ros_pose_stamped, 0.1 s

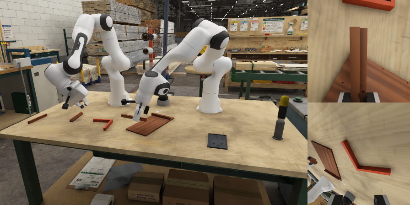R 522 -369 145, -21 57 -80, -30 -81 -50, 40. L 498 -48 90, -13 -38 -92, -97 -14 20, 18. Camera 1548 340 538, -92 -25 -31, -25 97 -2
right_pose: {position: {x: 0.5224, y: -0.3691, z: 0.1452}, orientation: {x: -0.941, y: 0.116, z: 0.147, w: 0.282}}
right_gripper: {position: 0.0403}
left_pose: {position: {x: 0.4977, y: -0.0479, z: 0.0895}, orientation: {x: 0.752, y: -0.626, z: 0.073, w: 0.191}}
left_gripper: {position: 0.0176}

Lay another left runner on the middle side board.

right_pose: {position: {x: 0.5288, y: -0.4227, z: 0.1406}, orientation: {x: -0.950, y: 0.107, z: 0.156, w: 0.247}}
left_pose: {position: {x: 0.5112, y: -0.0394, z: 0.0770}, orientation: {x: 0.672, y: -0.726, z: 0.068, w: 0.128}}
left_gripper: {position: 0.0000}
